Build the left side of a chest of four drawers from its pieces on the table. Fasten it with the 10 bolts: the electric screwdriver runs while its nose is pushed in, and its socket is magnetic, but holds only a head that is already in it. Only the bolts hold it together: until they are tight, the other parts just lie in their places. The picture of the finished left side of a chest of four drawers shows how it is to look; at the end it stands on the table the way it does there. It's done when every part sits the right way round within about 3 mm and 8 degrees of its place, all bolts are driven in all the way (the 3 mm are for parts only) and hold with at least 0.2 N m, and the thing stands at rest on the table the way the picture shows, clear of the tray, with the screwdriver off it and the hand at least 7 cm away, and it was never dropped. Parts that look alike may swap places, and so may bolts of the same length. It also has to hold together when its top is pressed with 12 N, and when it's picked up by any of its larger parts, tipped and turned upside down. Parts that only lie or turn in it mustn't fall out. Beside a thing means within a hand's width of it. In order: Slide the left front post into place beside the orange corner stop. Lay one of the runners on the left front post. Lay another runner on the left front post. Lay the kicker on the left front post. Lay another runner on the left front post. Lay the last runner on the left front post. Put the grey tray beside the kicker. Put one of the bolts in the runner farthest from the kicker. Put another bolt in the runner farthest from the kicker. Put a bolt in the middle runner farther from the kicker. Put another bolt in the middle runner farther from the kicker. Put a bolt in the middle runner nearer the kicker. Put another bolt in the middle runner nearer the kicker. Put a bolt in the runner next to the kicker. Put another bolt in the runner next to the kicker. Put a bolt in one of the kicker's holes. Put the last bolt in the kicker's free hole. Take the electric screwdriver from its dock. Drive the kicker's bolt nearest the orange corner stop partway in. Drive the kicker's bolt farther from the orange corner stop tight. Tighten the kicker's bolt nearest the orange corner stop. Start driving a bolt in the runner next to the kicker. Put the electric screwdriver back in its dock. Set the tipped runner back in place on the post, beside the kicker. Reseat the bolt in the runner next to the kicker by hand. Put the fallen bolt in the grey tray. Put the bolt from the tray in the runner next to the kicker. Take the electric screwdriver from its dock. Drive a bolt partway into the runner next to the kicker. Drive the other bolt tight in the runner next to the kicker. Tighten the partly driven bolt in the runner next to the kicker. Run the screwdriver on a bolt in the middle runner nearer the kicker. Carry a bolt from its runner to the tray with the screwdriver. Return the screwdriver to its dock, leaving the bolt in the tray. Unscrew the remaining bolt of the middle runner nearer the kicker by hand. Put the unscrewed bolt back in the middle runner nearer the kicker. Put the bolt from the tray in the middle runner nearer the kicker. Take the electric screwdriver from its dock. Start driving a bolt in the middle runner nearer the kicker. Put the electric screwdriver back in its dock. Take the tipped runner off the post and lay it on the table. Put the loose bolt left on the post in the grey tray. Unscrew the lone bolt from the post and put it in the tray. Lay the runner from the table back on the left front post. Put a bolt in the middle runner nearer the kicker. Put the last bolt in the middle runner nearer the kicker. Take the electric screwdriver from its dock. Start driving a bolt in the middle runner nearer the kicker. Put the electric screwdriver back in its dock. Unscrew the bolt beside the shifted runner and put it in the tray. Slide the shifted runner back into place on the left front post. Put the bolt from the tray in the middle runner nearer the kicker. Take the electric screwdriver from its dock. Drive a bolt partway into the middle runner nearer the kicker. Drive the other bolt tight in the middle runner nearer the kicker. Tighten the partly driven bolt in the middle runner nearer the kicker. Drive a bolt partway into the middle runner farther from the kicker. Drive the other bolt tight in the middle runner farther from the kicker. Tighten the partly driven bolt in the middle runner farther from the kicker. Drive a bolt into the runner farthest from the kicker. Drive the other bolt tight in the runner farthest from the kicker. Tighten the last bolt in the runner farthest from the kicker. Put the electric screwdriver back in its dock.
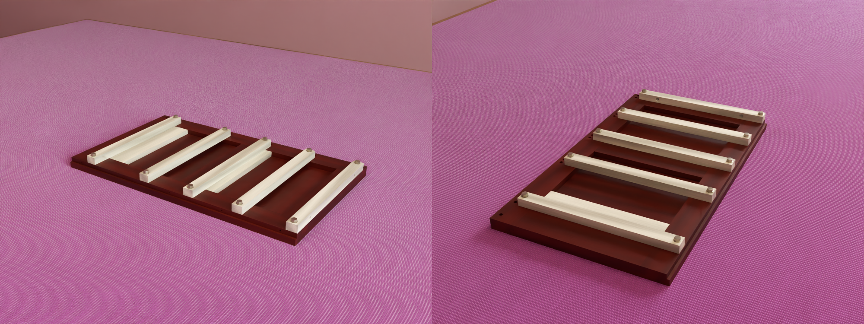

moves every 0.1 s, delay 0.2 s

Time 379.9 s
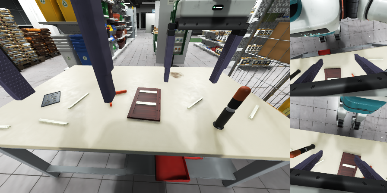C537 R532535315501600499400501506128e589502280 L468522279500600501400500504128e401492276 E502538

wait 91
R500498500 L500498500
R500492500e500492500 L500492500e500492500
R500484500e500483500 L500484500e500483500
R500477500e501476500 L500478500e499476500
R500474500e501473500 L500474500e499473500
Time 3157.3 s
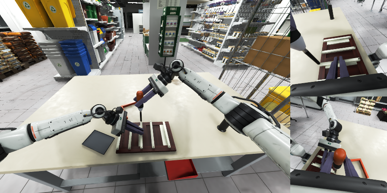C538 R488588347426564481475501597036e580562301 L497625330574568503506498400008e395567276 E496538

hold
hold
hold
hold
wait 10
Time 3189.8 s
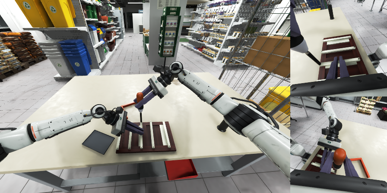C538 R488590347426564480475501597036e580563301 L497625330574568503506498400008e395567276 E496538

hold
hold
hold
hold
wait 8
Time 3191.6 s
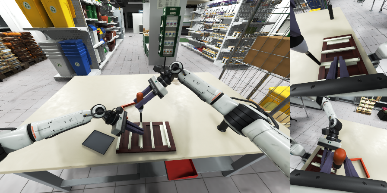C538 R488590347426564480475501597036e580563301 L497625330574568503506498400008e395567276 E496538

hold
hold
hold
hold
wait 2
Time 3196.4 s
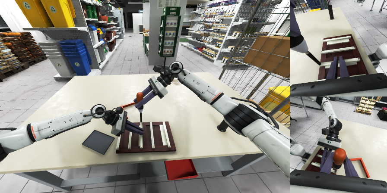C538 R488590347426564480475501597036e580563301 L497625330574568503506498400008e395567276 E496538

hold
hold
hold
hold
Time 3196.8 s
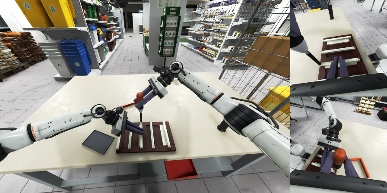C538 R488590347426564480475501597036e580563301 L497625330574568503506498400008e395567276 E496538

hold
hold
hold
hold
hold
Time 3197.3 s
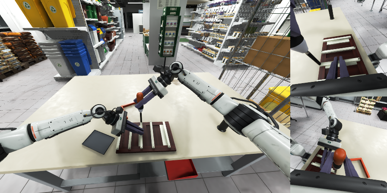C538 R488590347426564480475501597036e580563301 L497625330574568503506498400008e395567276 E496538

hold
hold
hold
hold
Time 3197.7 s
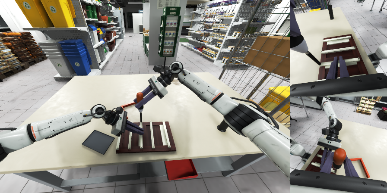C538 R488590347426564480475501597036e580563301 L497625330574568503506498400008e395567276 E496538

hold
hold
hold
hold
hold
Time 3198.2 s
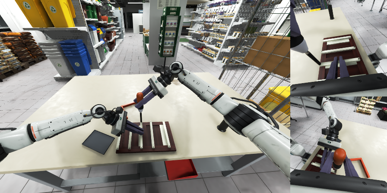C538 R488590347426564480475501597036e580563301 L497625330574568503506498400008e395567276 E496538

hold
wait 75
R501503500
R501504500
hold
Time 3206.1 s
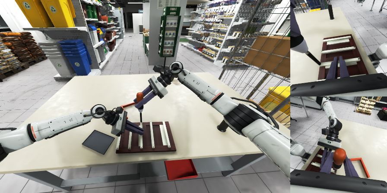C538 R488590347426564480475501597036e580563301 L497625330574568503506498400008e395567276 E496538

R500504500
R500505500
hold
R501505500
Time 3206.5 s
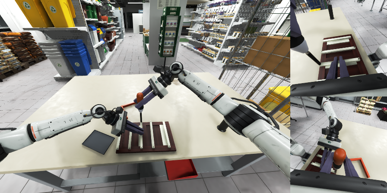C538 R488591347426564480475501597036e580563300 L497625330574568503506498400008e395567276 E496538

hold
R501505501
hold
hold
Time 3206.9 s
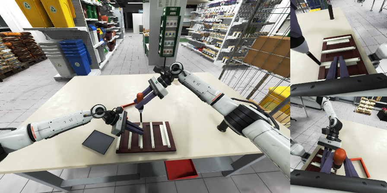C538 R488591347426564480475501597036e580563300 L497625330574568503506498400008e395567276 E496538

hold
hold
hold
hold
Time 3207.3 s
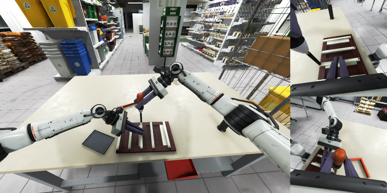C538 R488591347426564480475501597036e580563300 L497625330574568503506498400008e395567276 E496538

R500505501
hold
hold
R501505500
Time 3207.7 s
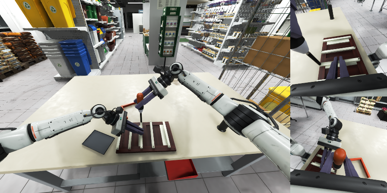C538 R488591347426564480475501597036e580563300 L497625330574568503506498400008e395567276 E496538

hold
hold
hold
hold
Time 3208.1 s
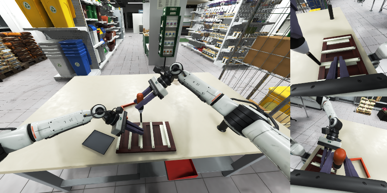C538 R488591347426564480475501597036e580563300 L497625330574568503506498400008e395567276 E496538

hold
hold
R500505501
hold
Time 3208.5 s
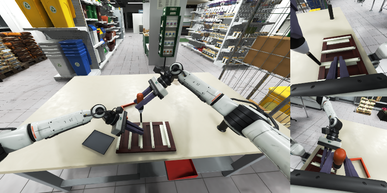C538 R488591347426564480475501597036e580564300 L497625330574568503506498400008e395567276 E496538

R500505500
hold
hold
hold
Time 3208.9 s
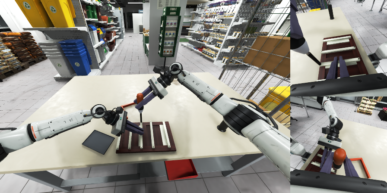C538 R488592347426564480475501597036e580563301 L497625330574568503506498400008e395567276 E496538

hold
hold
hold
hold
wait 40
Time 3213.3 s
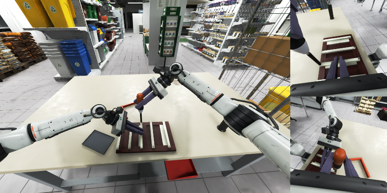C538 R488592347426564480475501597036e580563300 L497625330574568503506498400008e395567276 E496538

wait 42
R500502500 L500502500
R500499500
R500498500 L500503500
R500498500
R500496500
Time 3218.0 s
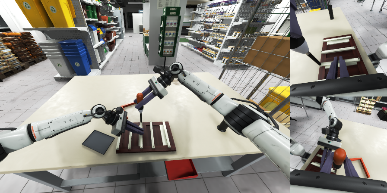C538 R488591347426564480475501597036e580563300 L497625330574568503506498400008e395567276 E496538

R500494500
R500491500
R500490500
R500494500 L500502499
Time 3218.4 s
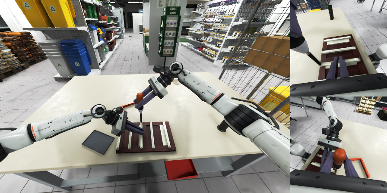C538 R488590347426564480475501597036e580563300 L497625330574567503506498400008e395567276 E496538

R500496501 L500501500
R500497500
hold
hold
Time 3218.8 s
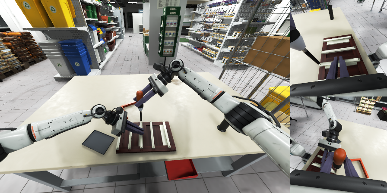C538 R488588347426565480475501597036e580561301 L497625330574568503506498400008e395567276 E496538

hold
hold
hold
hold
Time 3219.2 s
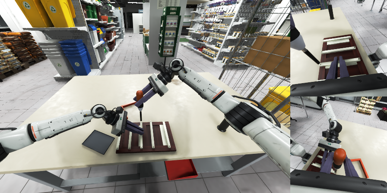C538 R488587347426564480475501597036e580561301 L497625330574568503506498400008e395567276 E496538

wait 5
R504499495
R509498487
R516496476
R522495467
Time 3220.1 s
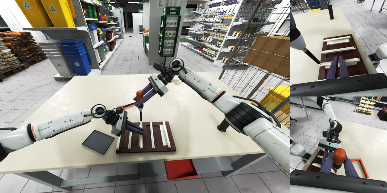C538 R488587346426565480475501597036e581562300 L497625330574568503506498400008e395567276 E496538

R523495462
R519496459
R504497457
R487498456
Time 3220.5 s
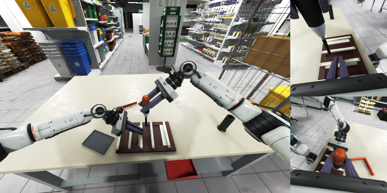C538 R497586333426565482476500597036e595565294 L497625330574568503505498400008e395567276 E496538

R478500458
R479501462
R486504473
R493507486
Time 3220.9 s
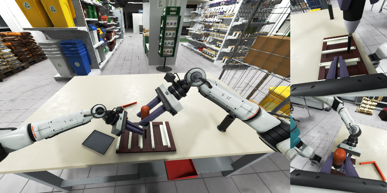C538 R494585315426565481476501597036e602567289 L497625330574568503505498400008e395567276 E496538

R497507496
R499504500
R500502501
R501501500
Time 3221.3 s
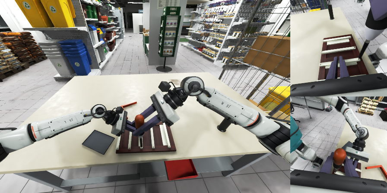C538 R490588307426565481475501597036e602570288 L497625330574568503505498400008e395567276 E496538

R501501500
hold
hold
hold
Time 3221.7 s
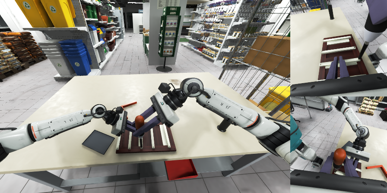C538 R490589307426564480475501597036e602570288 L497625330574568503506498400008e395567276 E496538

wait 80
R500500501
R500501501
R500501501
hold
R500500500
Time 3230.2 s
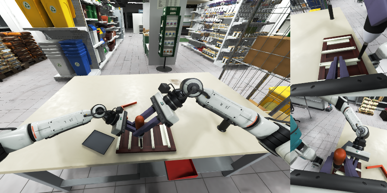C538 R490589307426564480475501597036e602570288 L497625330574568503506498400008e395567276 E496538

hold
R501499499
R502499500
hold
hold
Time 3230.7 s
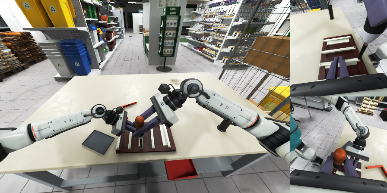C538 R490590307426564480475501597036e602570287 L497625330574568503506498400008e395567276 E496538

R500499502
hold
R499500501
R498500500
